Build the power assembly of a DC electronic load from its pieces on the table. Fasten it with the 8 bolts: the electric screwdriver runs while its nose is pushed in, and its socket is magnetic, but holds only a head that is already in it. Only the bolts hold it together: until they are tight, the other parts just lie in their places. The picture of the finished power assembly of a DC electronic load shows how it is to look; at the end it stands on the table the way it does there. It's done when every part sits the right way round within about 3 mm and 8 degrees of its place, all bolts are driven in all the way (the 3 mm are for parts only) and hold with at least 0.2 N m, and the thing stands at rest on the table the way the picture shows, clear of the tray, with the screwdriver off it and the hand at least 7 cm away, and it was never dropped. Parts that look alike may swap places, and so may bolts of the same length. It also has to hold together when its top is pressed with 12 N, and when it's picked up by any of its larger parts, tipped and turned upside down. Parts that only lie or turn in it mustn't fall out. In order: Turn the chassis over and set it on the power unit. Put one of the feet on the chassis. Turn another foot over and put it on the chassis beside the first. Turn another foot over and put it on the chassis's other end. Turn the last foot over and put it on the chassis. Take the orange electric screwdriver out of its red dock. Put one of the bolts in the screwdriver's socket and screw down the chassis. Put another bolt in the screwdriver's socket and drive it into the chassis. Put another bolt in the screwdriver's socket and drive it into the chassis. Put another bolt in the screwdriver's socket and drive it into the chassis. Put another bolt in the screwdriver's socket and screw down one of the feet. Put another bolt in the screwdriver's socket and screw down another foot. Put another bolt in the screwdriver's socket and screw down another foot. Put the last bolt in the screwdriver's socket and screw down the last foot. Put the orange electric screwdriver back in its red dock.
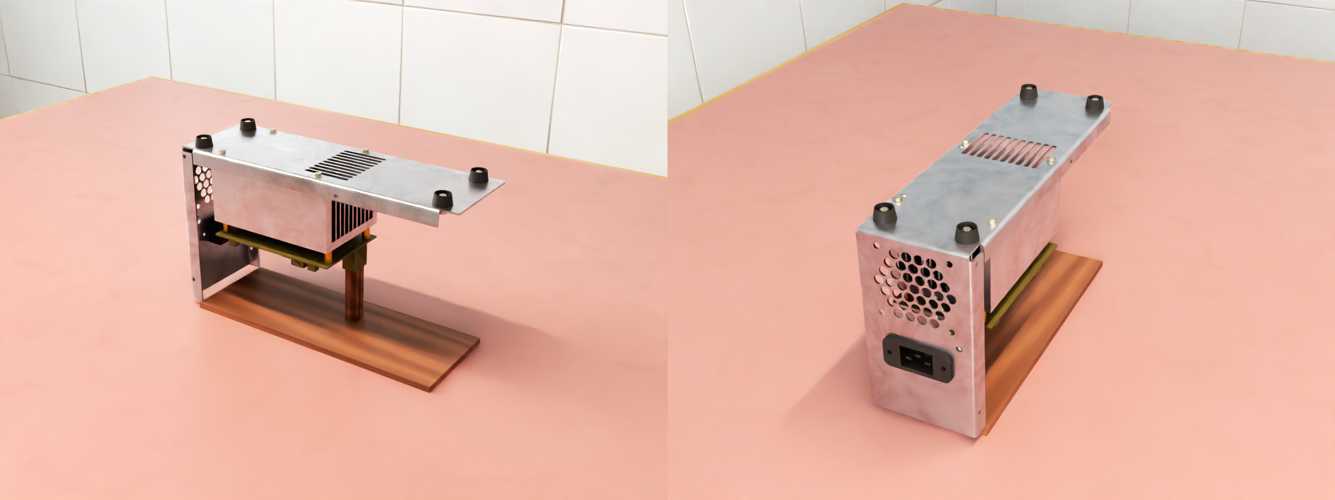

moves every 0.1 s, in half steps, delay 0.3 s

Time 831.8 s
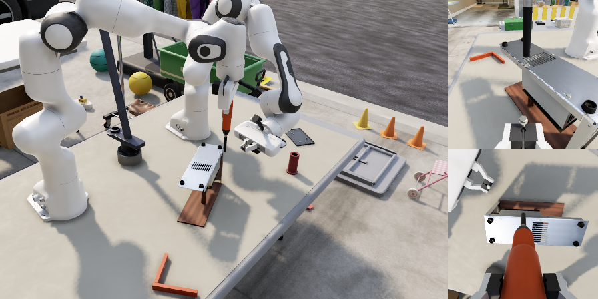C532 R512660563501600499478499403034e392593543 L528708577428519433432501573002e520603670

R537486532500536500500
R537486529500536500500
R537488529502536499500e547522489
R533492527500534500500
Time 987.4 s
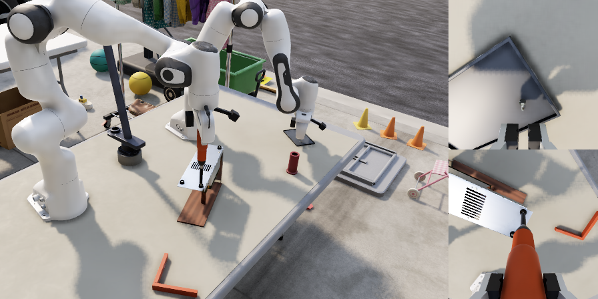C532 R492668525501600499520499402034e375591546 L601749675500600499477499403008e531609681

L500510500
R501498502 L500508500
R501500502 L500506500
R500502500 L500506500
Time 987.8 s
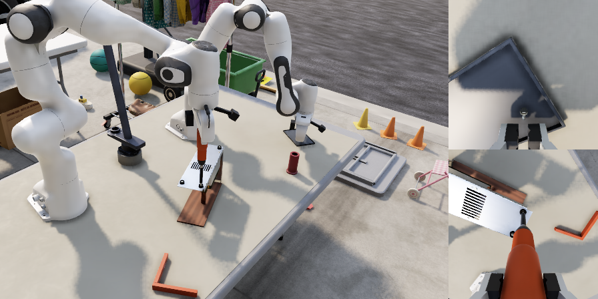C532 R492668525502600499520499402034e375591546 L600752676500600499478499402008e533611680

R500502500
R500502500 L500502500
L500502500
R500500500
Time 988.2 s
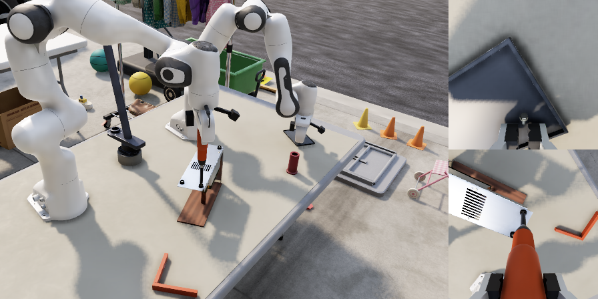C532 R492668525502600499520499402034e375591546 L600753676500600499478499402008e534612680

L500502500
L500502500
L500502500500500500492
hold
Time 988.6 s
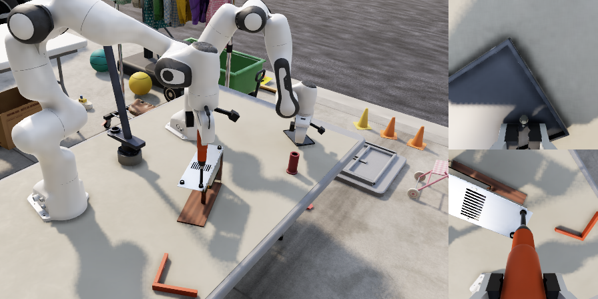C532 R492669525502600499520499402034e375591546 L600754676500600499478499402008e534612680

hold
hold
hold
hold
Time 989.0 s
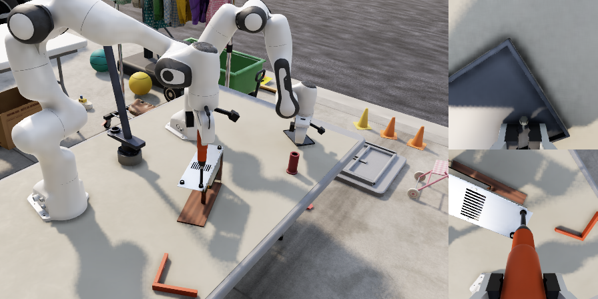C532 R492669525502600499520499402034e376591546 L600754676500600499478499402008e535613680

hold
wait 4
L502494499
L500486497
L499478498
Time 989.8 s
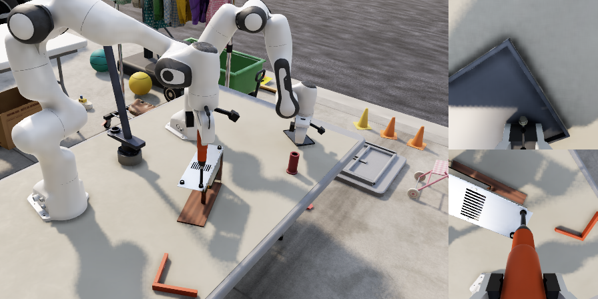C532 R492669525502600499520499402034e375591546 L600754676500600499478499402002e535613680

L497478500
L498484501
hold
hold
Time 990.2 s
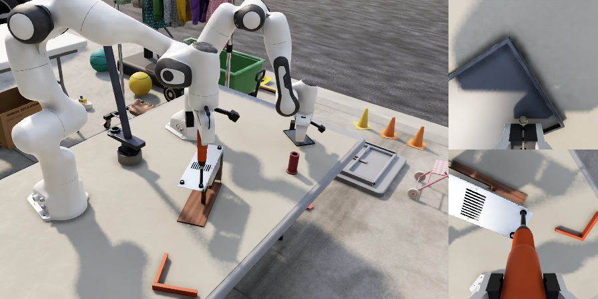C532 R492669525502600499520499402034e376591546 L600751675500600499478499402002e533611680

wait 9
R500500500
hold
R500502500
hold
R500502500
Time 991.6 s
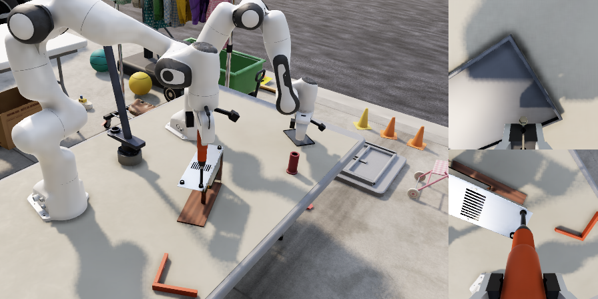C532 R492669525502600499520499402034e375591546 L600750675500600499478499402002e531610680

R502502499
hold
R500500500
hold
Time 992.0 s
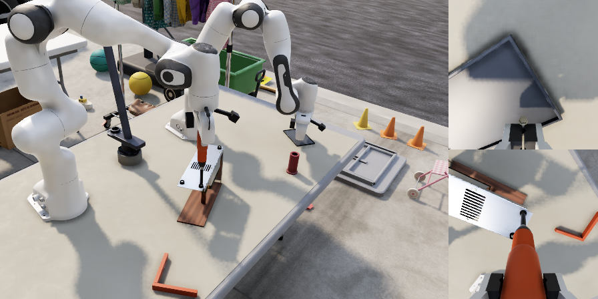C532 R492670525502600499520499402034e376591546 L600750675500600499478499402002e531610680

R501500502
hold
hold
hold
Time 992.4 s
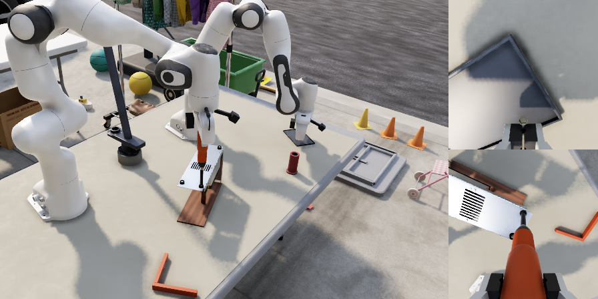C532 R492670525502600499520498402034e376591546 L600750675500600499478499402002e531610680

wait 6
R499500498
R497500500
R496500498
hold
R496502498
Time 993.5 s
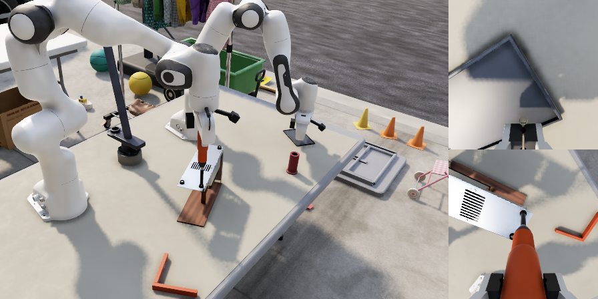C532 R492670525502600499520499402034e376591546 L600750675500600499478499402002e531610680

hold
R497500500
R501500502
hold
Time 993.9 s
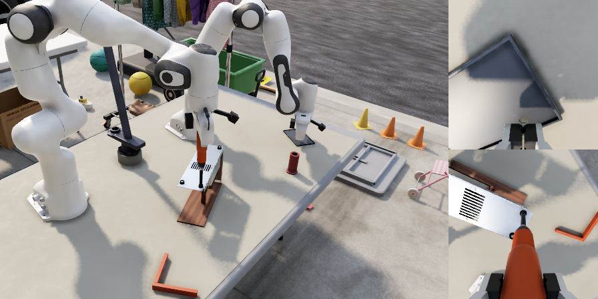C532 R491670525502600499520499402034e375591546 L600750675500600499478499402002e531610680

R504500502
hold
R503500500
hold
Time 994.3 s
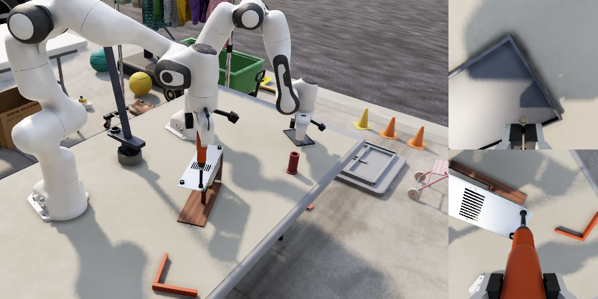C532 R492670525502600499520498402034e375591546 L600750675500600499478499402002e531610680

R500500500
hold
hold
R500500500
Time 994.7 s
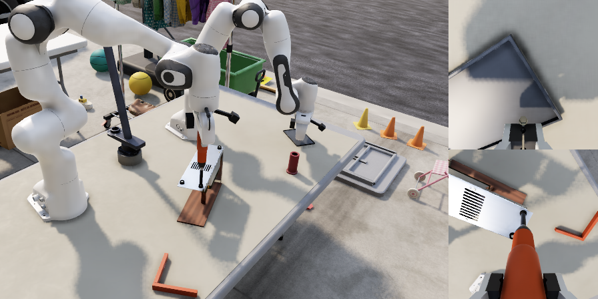C532 R492670525501600499520498402034e376591546 L600750675500600499478499402002e531610680

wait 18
L499494498
R499500498 L495476494498502501500
R497502500 L489452483495508504500
R497504500 L480432470492518509500
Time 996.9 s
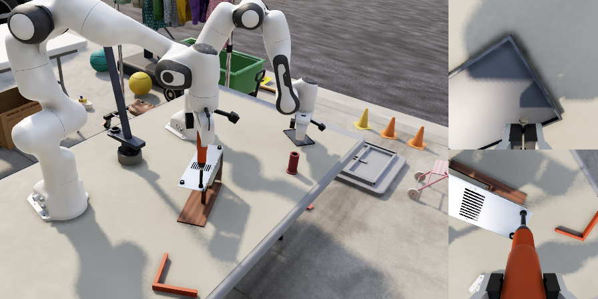C532 R492670525501600499520498402034e376591546 L600750675500600499478499402002e531610680

R500506500 L471420459487526513500
R500508500500500500500 L466414453485530514500
R500508500 L467412450484532512500
R500508500 L465414448483532513500
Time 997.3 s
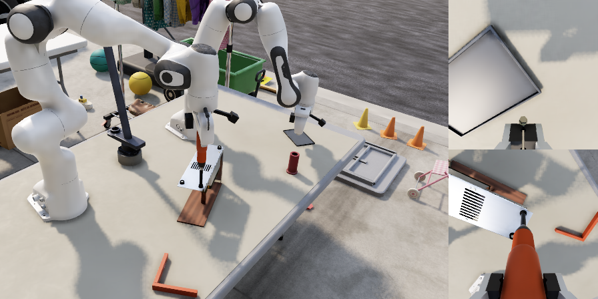C532 R492670525502600499520498402034e375591546 L597739671496600495470494405002e525605681

R500508500 L463420448483532513500
R500508500 L461432446481530512500
L461442446479530511500
R500508500 L463452448479530511500
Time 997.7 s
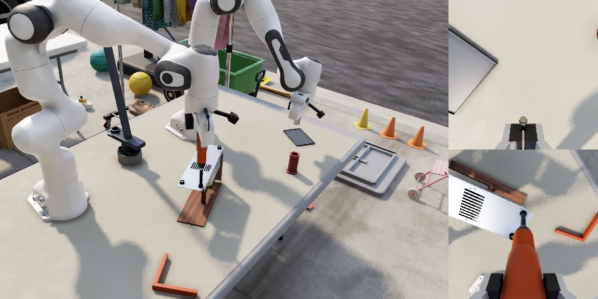C532 R492671525502600499520499402034e376591546 L590721661486598485450480416002e510597682

L464456450477530510500
R500508500 L465464451478530507500
R500508500 L466470453478530507500
L465478451475530507500
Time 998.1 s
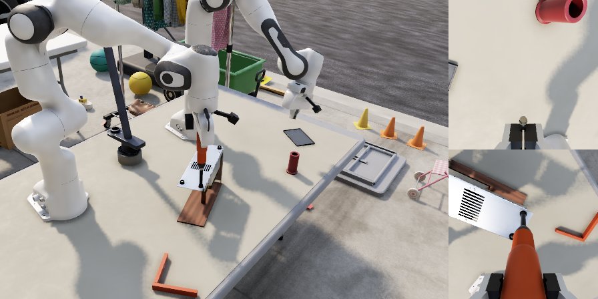C532 R492671525502600499520499402034e376591546 L583710650475594476435466432002e500593680

R500508500 L466484453475528507500
L468492454474526505500
L468498454474526505500
L468502454472526503500
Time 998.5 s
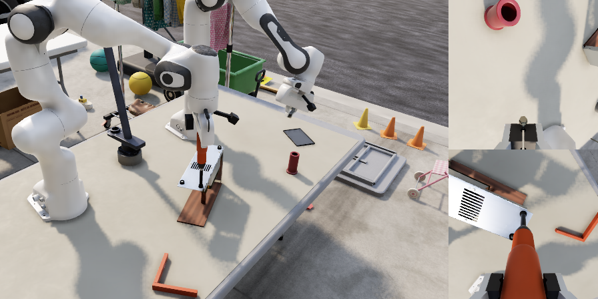C532 R492671525502600499520499402034e376591546 L576704641466588467424453454002e496593679

L468502454471526502500
L468502454471524502500
R500508500 L466502453471522502500
L466502453470522500500
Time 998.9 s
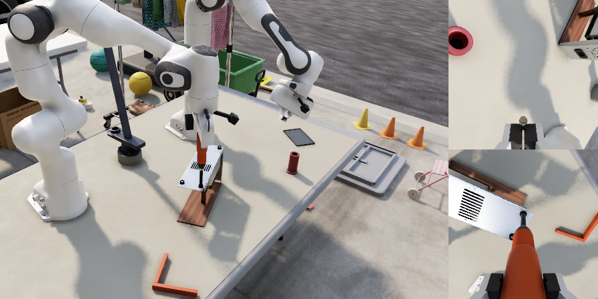C532 R492671525502600499520499402034e376591546 L569704631456580459419445480002e497593679

L468502454470522500500
L467502457470520500500
L466504456469520499500
R502508499 L466502456468520497500
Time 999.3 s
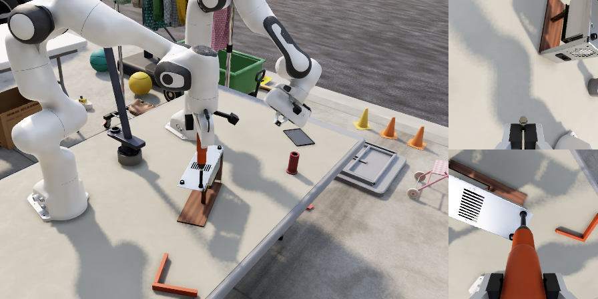C532 R492671525502600499520499402034e376591546 L562704621448570451418443506002e499593677

L466502456469518499500
L467500457469516499500
L468500454468516497500
L466500453465516497500
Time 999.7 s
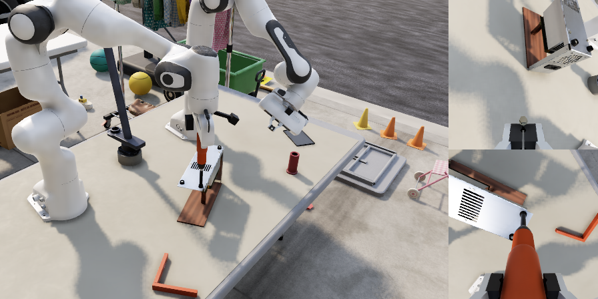C532 R492672525501600499520499402034e376591546 L555705612441559445420449531002e502594676

R500508500 L465500454465514497500
L467502457466512496500
L467502457466512496500
L469502456465512497500
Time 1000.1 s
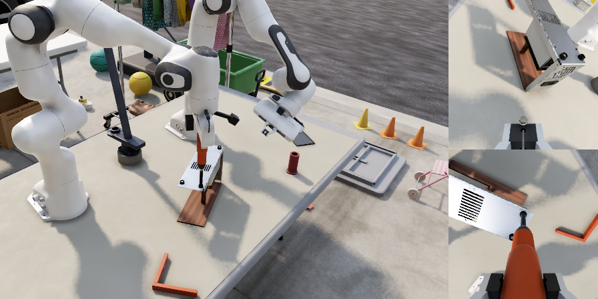C532 R492672525501600499520499402034e376591546 L548705602435547440424461552002e506596674

L469502456464510495500
L469502456465508494500e529514495
R498508501 L465502454466508496500
L461506452472506496500
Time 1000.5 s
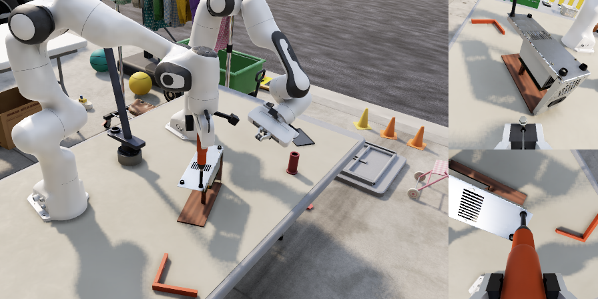C532 R492672525501600499520499402034e376591546 L542706593431534436428479566002e510598672

L455510451478504497500
R500506500 L458510459488502497500
L468506472494500499500
L483502485
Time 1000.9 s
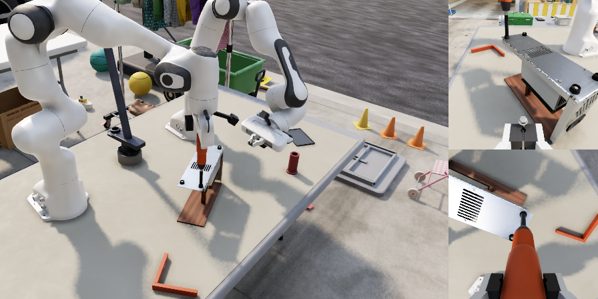C532 R492672525502600499520498402034e376591546 L534707583428522434432497573002e516601670

hold
hold
hold
hold
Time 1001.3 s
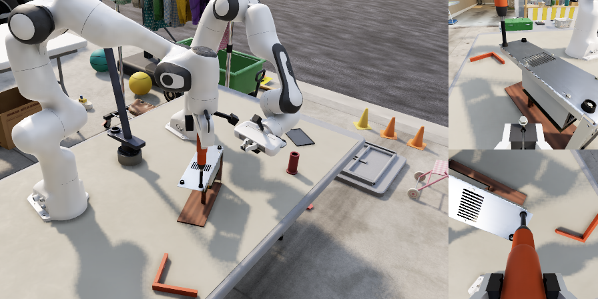C532 R492672525502600499520499402034e376591546 L528708577428519433432501573002e518602667

hold
hold
hold
hold
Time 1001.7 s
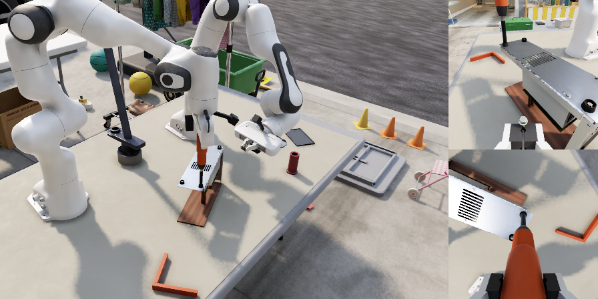C532 R492672525502600499520499402034e376591546 L529708578428519433432501573002e517602667

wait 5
R500494500
R500472500
R507456510500506500500
R519448528500516500500
R532458548500526500500
R545474562500532500500
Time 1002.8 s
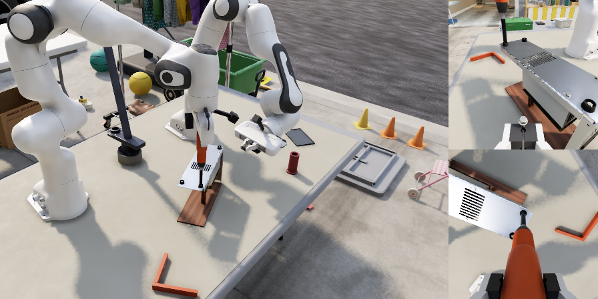C532 R492669525502600499519499402034e375591546 L529708578428519433432501573002e517602667

R551484569500536500500
R552488571500538500500
R549488571500538500500
R549490571500538500500
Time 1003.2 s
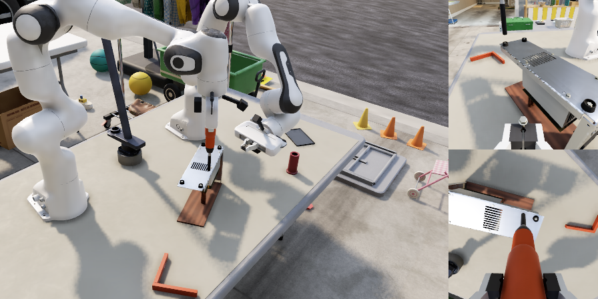C532 R499662535501600499499499400034e378591546 L529708578428519433432501573002e517602667

R550488572502538499500
R550486572502538499500
R548486572502536499500
R549488574500536500500
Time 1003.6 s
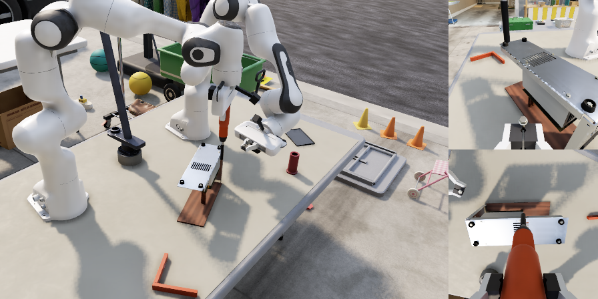C532 R509659550501600498470498405034e388592544 L529708578428519433432501573002e517602667

R549488571500538500500
R549488571500538500500
R545490562502532499500e558528493
R534492547502524499500
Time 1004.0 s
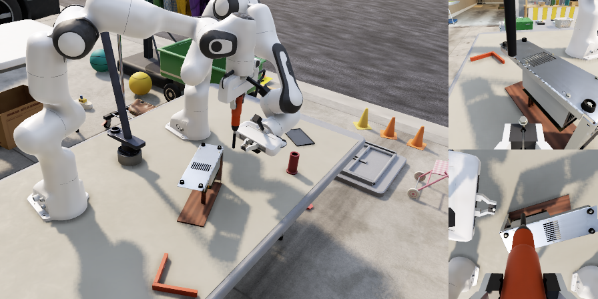C532 R520657565500600498445498416034e400595541 L529708578428519433432501573002e517602667

R521494527502514499500
hold
hold
hold
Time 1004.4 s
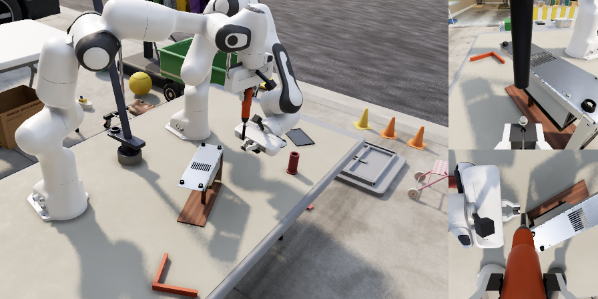C532 R528655576500600498428499430034e412601540 L529708578428519433432501573002e517602667

hold
R501498502
hold
hold
hold
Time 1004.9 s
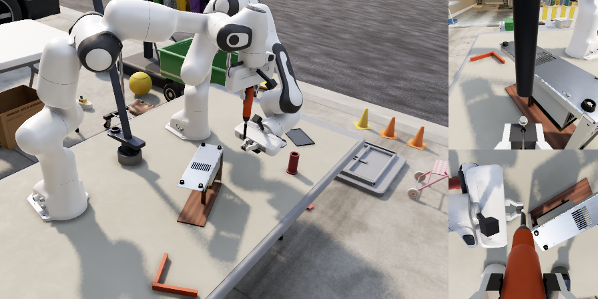C532 R528655577500600498428499431034e413602540 L529708578428519433432501573002e517602667

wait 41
R500500500
R500508500
R501516502
R500520500
R500518500
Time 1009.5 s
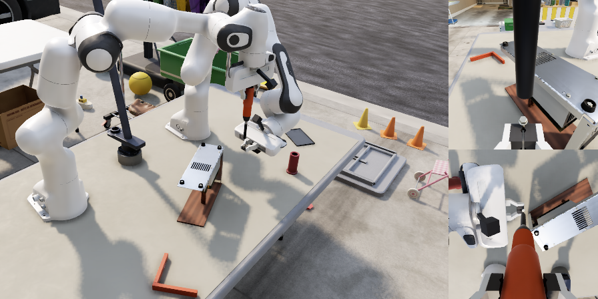C532 R528655577500600498428499431034e413602540 L529708578428519433432501573002e517602667

R500514500
R502512499
R500510500
R499508498
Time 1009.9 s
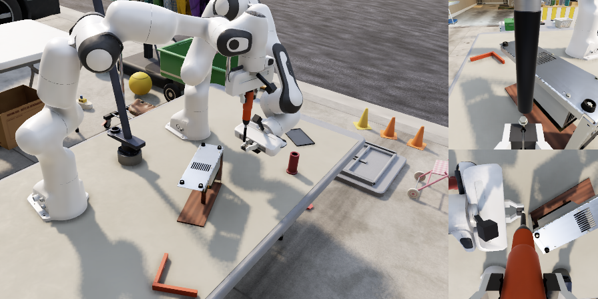C532 R528659577500600498428499431034e414602540 L529708578428519433432501573002e517602667

R500504500
R500502500
R500502500
hold
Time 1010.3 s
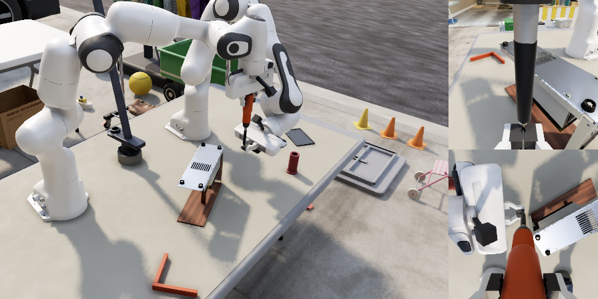C532 R528662577500600498428499431034e414602540 L529708578428519433432501573002e517602667

R500500500
hold
hold
hold
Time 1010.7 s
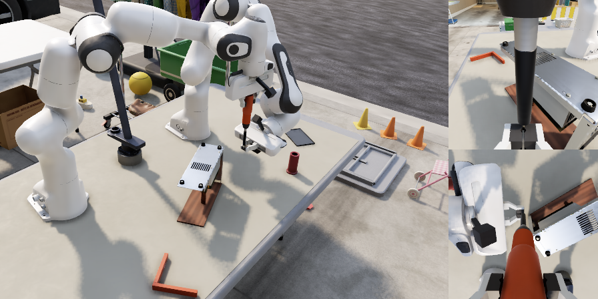C532 R529663577500600498428499431034e414602540 L529708578428519433432501573002e517602667

R500500500
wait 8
R500500500500478500500
R500500500500452500500
R502502499500436500500
R502502499500434500500
R502502499500436500500
R500498503499436498500
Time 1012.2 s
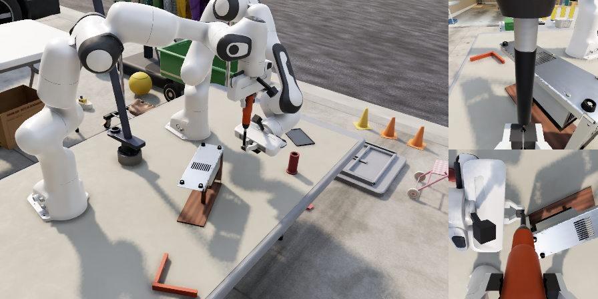C532 R529663577500600498440499420034e414602539 L529708578428519433432501573001e518602667

R498498501502434499500
R497498500502434499500
R499498498500436500500
R500498500500436500500
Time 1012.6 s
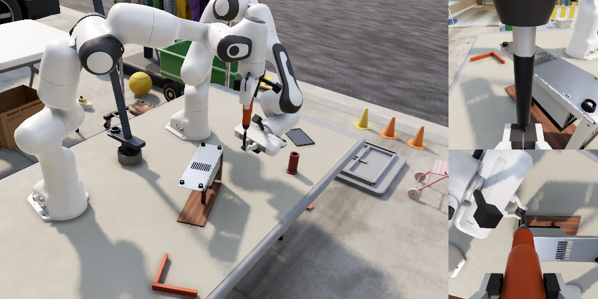C532 R529663578501600498485498401034e414602538 L529708578428519433432501573001e517602667

R502498499500436500500
R502498499500436500500e508506484
R501498502500436500500
R501496502500434500500
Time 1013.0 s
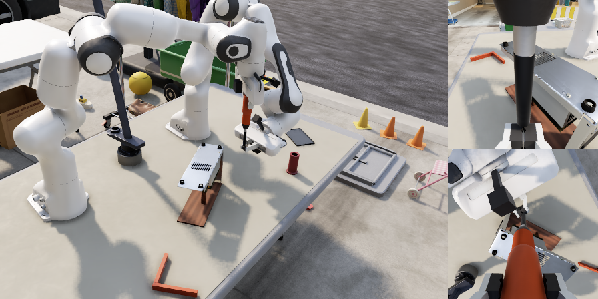C532 R528663578502600499533498406034e414602537 L529708578428519433432501573001e517602667

R501496502500434500500
R500496503500436500500
R500496500502458499500
R500498500502482499500
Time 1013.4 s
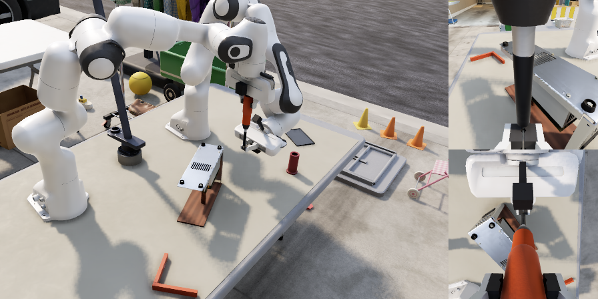C532 R528663578502600500573499432034e416603534 L529708578428519433432501573002e517602667

hold
hold
hold
hold
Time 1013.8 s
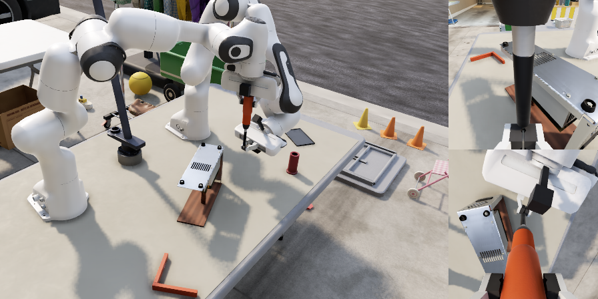C532 R528663578502600501591498458034e416604533 L529708578428519433432501573002e517602667

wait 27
L499500498500500500515
L500500500500500500508
hold
L500502500
R499498498 L504500505
L518494517
